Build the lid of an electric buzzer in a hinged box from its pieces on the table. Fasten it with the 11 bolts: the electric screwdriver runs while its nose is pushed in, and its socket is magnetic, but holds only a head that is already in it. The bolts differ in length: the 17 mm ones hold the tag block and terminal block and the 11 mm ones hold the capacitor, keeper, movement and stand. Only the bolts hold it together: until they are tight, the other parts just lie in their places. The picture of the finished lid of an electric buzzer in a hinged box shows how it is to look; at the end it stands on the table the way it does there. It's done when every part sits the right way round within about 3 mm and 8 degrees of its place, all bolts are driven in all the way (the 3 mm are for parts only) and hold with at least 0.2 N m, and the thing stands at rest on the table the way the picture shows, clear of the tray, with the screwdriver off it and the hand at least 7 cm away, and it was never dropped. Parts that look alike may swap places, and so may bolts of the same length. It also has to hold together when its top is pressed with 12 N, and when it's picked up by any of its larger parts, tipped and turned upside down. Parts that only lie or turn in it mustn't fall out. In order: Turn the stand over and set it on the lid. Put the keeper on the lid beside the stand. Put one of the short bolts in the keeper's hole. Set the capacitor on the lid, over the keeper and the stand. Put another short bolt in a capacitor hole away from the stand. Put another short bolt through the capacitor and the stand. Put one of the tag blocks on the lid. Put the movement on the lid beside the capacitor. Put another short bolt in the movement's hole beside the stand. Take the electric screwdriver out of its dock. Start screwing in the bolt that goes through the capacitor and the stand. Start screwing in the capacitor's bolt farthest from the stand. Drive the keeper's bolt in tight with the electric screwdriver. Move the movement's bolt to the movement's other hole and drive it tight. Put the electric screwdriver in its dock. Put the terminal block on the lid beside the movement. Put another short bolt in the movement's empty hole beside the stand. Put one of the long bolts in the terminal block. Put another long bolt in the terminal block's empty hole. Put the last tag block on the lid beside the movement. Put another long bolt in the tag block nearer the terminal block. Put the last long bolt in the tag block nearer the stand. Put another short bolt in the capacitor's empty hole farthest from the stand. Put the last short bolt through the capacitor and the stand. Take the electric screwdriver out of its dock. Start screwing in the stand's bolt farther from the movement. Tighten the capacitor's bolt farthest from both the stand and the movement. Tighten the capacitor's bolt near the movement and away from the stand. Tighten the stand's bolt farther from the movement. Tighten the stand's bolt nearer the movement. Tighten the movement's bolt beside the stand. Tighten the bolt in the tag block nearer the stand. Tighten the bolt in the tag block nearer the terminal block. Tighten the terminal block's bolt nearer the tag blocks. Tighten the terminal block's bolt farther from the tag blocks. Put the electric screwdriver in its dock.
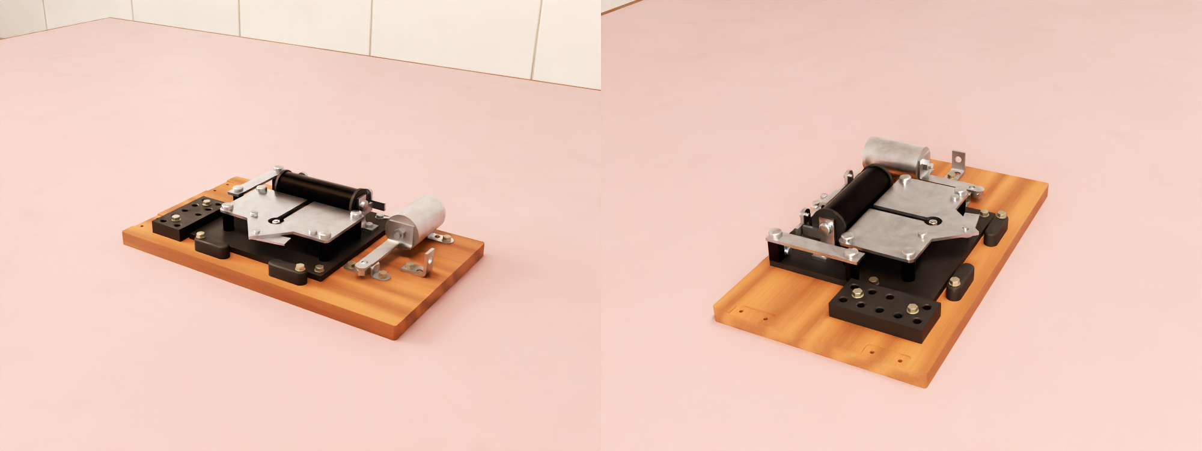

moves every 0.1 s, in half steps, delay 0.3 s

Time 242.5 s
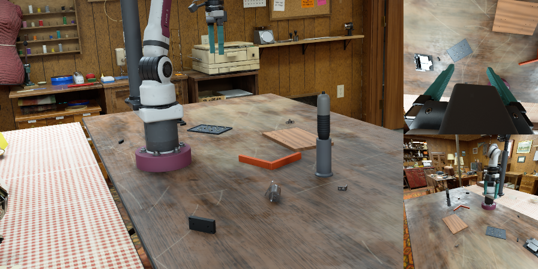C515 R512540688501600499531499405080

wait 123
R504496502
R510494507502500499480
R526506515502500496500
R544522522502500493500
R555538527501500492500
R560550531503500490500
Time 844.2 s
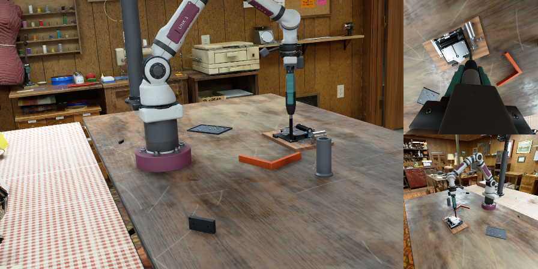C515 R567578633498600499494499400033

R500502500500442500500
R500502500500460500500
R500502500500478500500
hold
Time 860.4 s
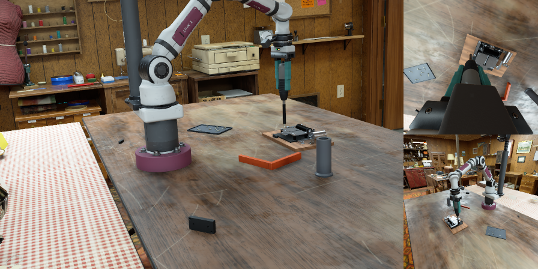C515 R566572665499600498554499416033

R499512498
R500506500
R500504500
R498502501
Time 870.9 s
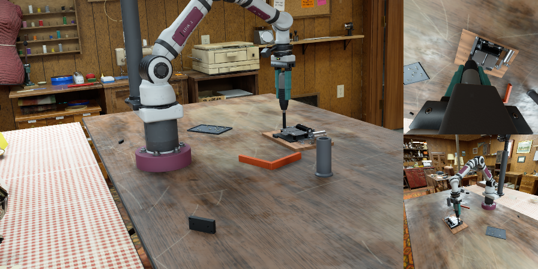C515 R565580661499600498554499416033

hold
hold
hold
hold
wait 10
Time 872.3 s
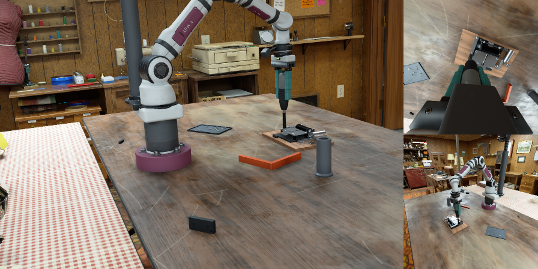C515 R565580661499600498554499416033

hold
hold
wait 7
R500502500
R497496500
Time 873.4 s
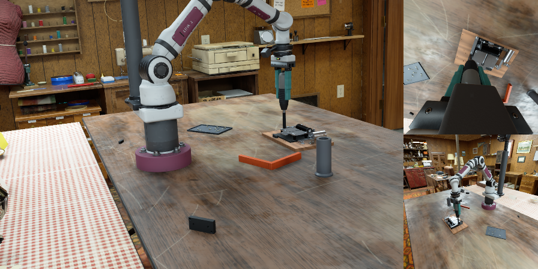C515 R565580661499600498554499416033

R497496500502498499500
R498496501500494500500
hold
R498494501501498502500
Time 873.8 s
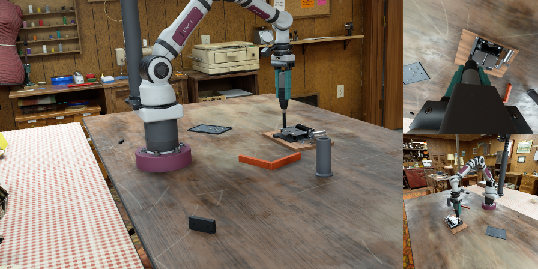C515 R565579661499600498554499416033

R500492500
R500490500
R500482500
R500466497
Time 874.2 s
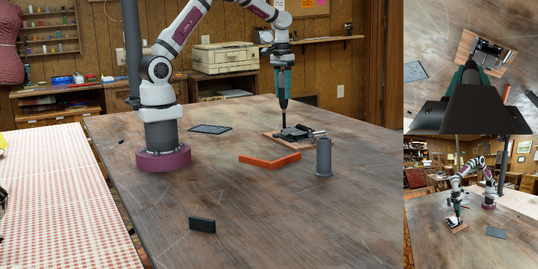C515 R565579661500600498556499417033

R502448489500504500500
R504432475500508500500
R504430458500512500500
R506436444498516501500
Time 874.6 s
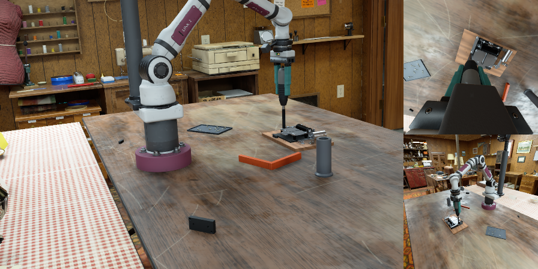C515 R565575661499600499556500417033

R507442435498520501500
R509446431497522500500
R509452424497524500500
R508458422498524501500
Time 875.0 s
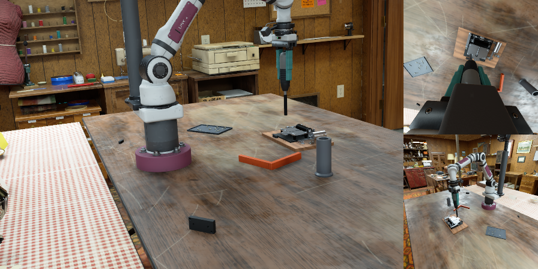C515 R566561652499600499549500413033

R508462420500526500500
R507466418500528500500
R504472418497528500500
R503478416497528500500
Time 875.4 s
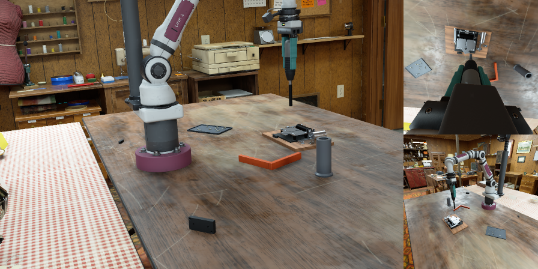C515 R568551637499600499533500406033

R506484416498528501500
R512486415498530501500
R512490415498530501500
R509490411497528500500
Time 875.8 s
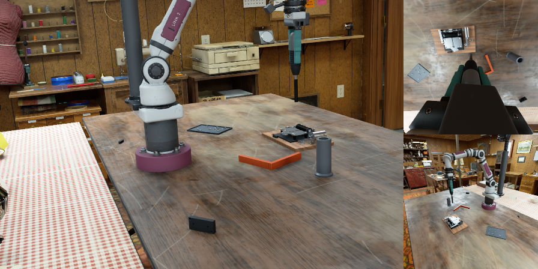C515 R569545619499600500513500401033

R506492411497528500500
R508498410497528500500
R509502411500528500500
R510506413500528500500
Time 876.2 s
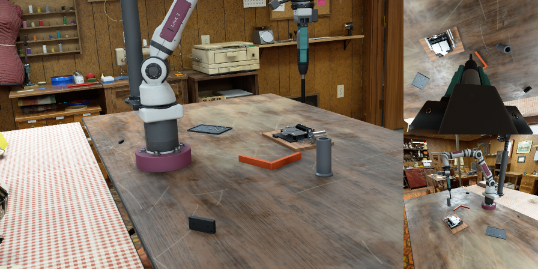C515 R571542603498600500494500400033

R510510416497526500500
R511514417497524500500
R509522421497524500500
R504532428497522500500
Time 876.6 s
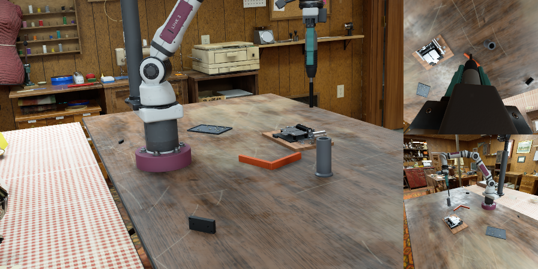C515 R573542582498600501471500404033

R500536443499516498500
R500536460500510500500
R502530476498506501500
R502520489
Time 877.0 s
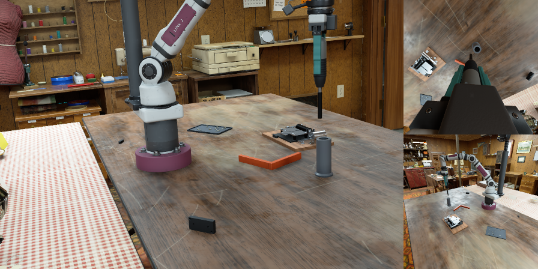C515 R575547565498600500455499411033

R499510496
hold
hold
hold
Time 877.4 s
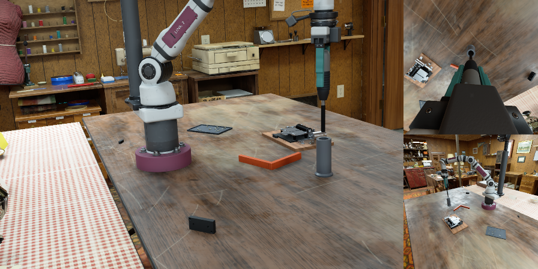C515 R575554559498600500450499413033

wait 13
R500500500
R500508500
R501520502
R503536500
R502546499
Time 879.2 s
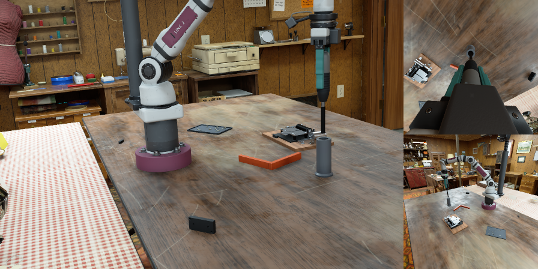C515 R575555559498600500450499413033

R502552499
R501552502
R501550502
R501544502
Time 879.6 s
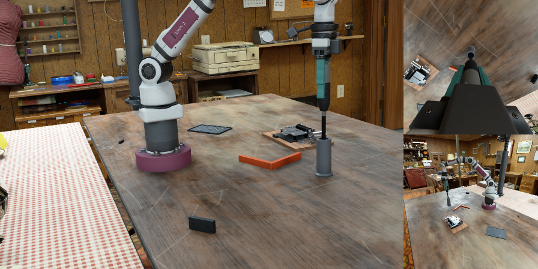C515 R575561559498600500450499413033

R500536500
R500526500
R499516498
R499510498
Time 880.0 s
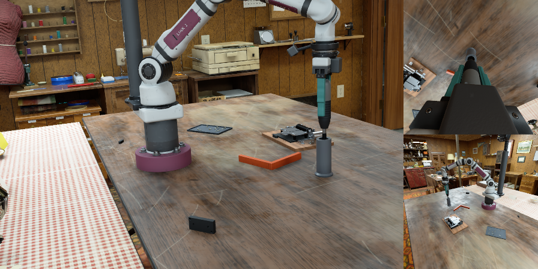C515 R576572559498600500450499413033

hold
hold
hold
hold
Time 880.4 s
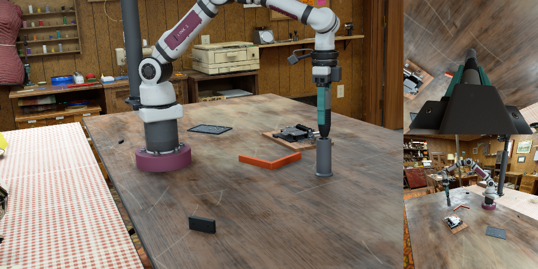C515 R575578559498600500450499413033

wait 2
R498500501
R498504501
R500506500
R500508500
R500508500
